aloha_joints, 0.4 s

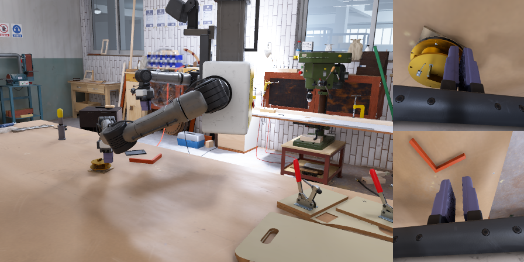R joints 87 60 -83 106 95 -97 66, 490 -330 264, -8 3 -100, -34 -94 0, 14. L joints 63 8 -76 71 61 -90 72, 565 -14 61, 1 -1 -100, -22 98 -1, 5. Torso joints 315. Base. Camera -161 1422 557, 20 -95 -22, -98 -21 1
[1.095, 0.138, -1.323, 1.243, 1.072, -1.563, 1.265, 0.05, 1.523, 1.048, -1.442, 1.842, 1.650, -1.699, 1.148, 0.15, 0.315, 0.000, 0.000, 0.000]

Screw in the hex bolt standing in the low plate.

[1.155, 0.176, -1.424, 1.257, 1.163, -1.501, 0.452, 0.06, 1.522, 1.049, -1.442, 1.844, 1.650, -1.698, 1.149, 0.15, 0.315, 0.000, 0.000, 0.000]
